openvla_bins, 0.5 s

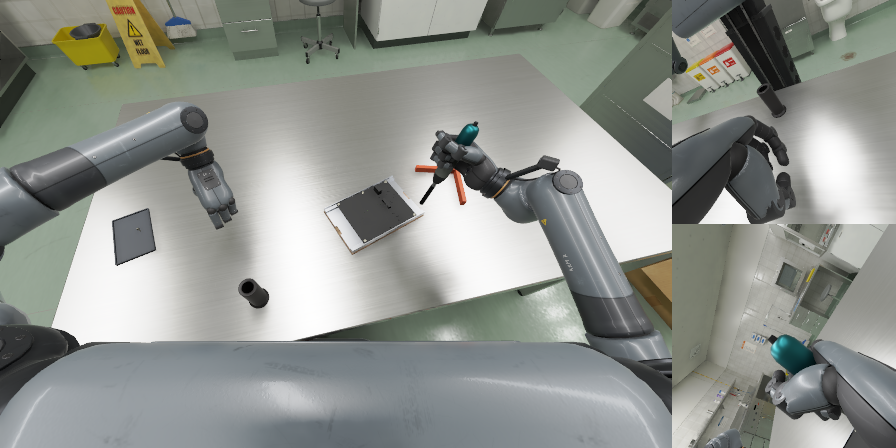R 194 -158 514, -98 -12 -17, -1 -79 61, 0, tips 38 59 105, 24 38 69, 6 37 69, -13 33 63. L -291 -18 623, -17 50 85, -61 -73 30, 1, tips 18 -34 107, 25 -59 109, 6 -44 75, -13 -40 67. Base. Head 0 60. Camera 613, 0 -50 -87

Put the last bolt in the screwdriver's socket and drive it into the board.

121 128 110 139 133 112 0 128 128 128 128 128 128 128 127 127 128 128 128 36 136 133 127 151 187 2 128 128 128 128 128 128 128 128 128 128 128 128 128 128 128 128 128
